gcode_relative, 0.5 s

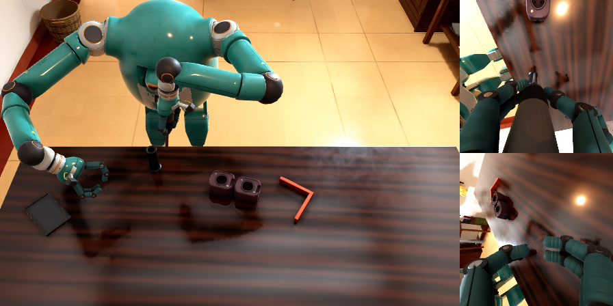R 551 -149 910, -4 70 -71, 57 -57 -59, 20, tips 0 -19 130, 12 18 131, -12 18 131. L 399 52 1021, -1 -12 -99, 95 -31 3, 23, tips 0 19 145, 12 -20 147, -12 -23 147. Base. Camera 1255 255 1935, -64 0 -77, -1 100 1

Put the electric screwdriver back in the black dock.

T1 G91 G1 X0.0 Y0.0 Z0.0 A0.0 B0.0 C0.0 S20.3
T2 G91 G1 X-26.7 Y-69.3 Z-7.6 A7.2 B-0.6 C24.0 S8.3
